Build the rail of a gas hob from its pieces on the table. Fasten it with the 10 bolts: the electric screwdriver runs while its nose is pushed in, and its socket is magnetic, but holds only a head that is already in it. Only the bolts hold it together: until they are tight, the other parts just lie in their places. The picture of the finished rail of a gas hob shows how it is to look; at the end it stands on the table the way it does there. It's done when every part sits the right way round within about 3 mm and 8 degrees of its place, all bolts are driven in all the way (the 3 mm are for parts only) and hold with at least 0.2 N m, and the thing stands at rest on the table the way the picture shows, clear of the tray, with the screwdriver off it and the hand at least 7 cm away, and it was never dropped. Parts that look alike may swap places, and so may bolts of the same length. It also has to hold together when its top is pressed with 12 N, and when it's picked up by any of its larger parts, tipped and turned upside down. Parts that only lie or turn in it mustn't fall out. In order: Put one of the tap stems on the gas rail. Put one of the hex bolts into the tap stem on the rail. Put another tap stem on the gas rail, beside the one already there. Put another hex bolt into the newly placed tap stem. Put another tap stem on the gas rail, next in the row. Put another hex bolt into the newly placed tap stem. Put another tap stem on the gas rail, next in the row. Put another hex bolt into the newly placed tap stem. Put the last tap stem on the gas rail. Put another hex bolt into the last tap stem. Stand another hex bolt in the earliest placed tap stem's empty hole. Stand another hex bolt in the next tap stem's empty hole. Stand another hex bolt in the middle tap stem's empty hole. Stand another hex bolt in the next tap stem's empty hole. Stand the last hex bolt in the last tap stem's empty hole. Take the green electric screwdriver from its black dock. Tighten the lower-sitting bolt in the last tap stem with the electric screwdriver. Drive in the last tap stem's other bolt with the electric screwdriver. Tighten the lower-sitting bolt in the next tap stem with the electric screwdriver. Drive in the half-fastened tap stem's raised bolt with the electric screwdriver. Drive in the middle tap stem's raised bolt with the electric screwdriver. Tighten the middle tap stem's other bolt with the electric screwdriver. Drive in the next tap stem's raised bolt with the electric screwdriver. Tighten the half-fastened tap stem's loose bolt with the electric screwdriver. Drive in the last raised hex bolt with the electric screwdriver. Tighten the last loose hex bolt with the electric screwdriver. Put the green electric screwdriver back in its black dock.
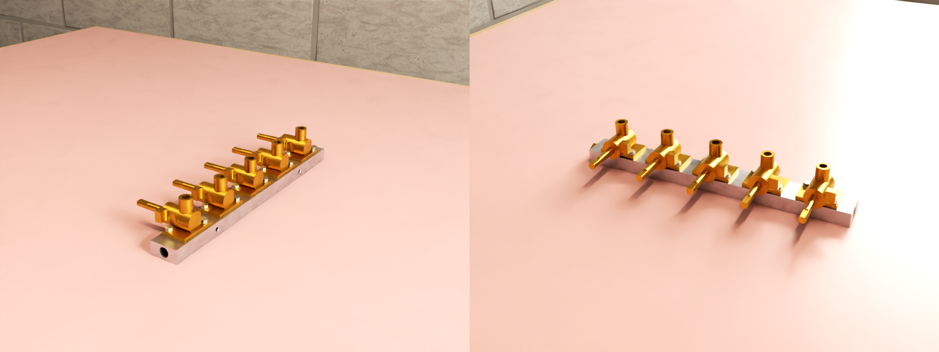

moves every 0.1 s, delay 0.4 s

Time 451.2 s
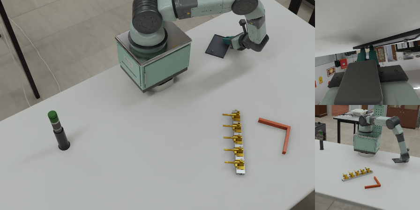C551 R588812603453557567418500442013e583707544

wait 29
R500499500
R500493500
R501485498499500499500
R504478488498502496500
R508474476497503493500
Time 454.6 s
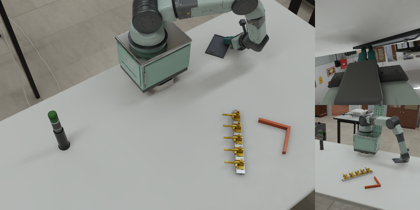C551 R588812603453557567418500442009e583707544

R513476463495505490500
R516480454492507488500
R517485449491508487500
R516488447490508485500
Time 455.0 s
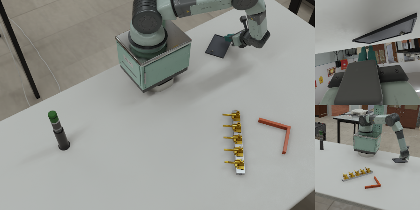C551 R590805599457561567417502444009e582700543

R515490445488507485500
R514491444487506485500
R512492444486505486500
R510492444485505486500e481475490
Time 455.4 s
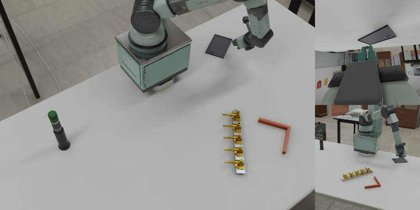C551 R597797580476574563413512452009e576683533

R507493443484504487500
R504495440483504488500
R500496442482504490500
R496496442482503491500
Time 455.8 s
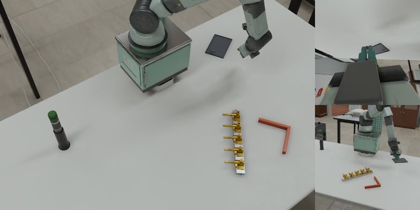C551 R602793556499588548413523456009e567670524

R492497440481503493500
R489498441482503495500
R486499443482503497500
R484500443482503498500
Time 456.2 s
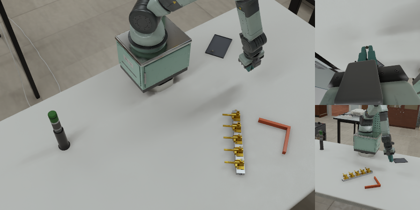C551 R604791530517595524415527455009e560662519

R481501443483504499500
R479502446485504501500
R477505446485505502500
R478508448487505503500
